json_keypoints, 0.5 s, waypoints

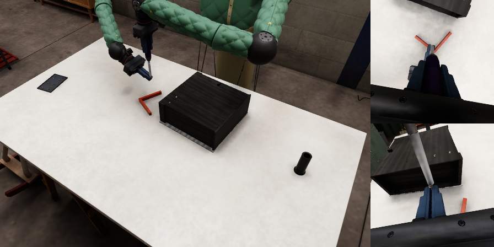R 659 -135 921, 1 91 -41, 100 -1 -1, 2. L 661 -124 1086, 0 0 -100, 100 -1 0, 27. Base. Camera 1524 628 1758, -59 -38 -71, -54 84 0
{"right": {"points": [658.7, -244.9, 969.6, 648.5, -135.2, 920.9, 670.3, -135.4, 920.7]}, "left": {"points": [661.1, -123.6, 1206.0, 685.0, -124.3, 1086.1, 637.7, -123.8, 1086.0]}, "base": [0.0, 0.0, 0.000]}

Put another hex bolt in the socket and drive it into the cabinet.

{"right": {"points": [659.0, -245.0, 969.4, 649.5, -135.3, 920.6, 670.0, -135.5, 920.5]}, "left": {"points": [659.8, -123.6, 1201.4, 678.8, -124.2, 1081.4, 641.3, -123.8, 1081.3]}}
